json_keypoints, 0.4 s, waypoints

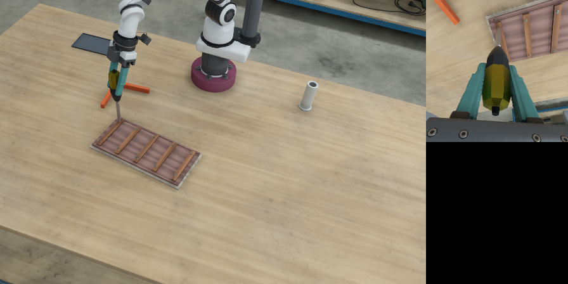R 366 -210 932, 27 -16 -95, 50 87 0, 33. Camera 1196 291 1781, -65 -14 -75, -31 95 9
{"arm": {"points": [333.0, -191.3, 1045.8, 352.2, -233.4, 931.9, 378.9, -187.3, 931.8]}}

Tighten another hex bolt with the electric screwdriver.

{"arm": {"points": [333.4, -191.6, 1041.9, 354.6, -229.2, 927.8, 376.4, -191.7, 927.8]}}
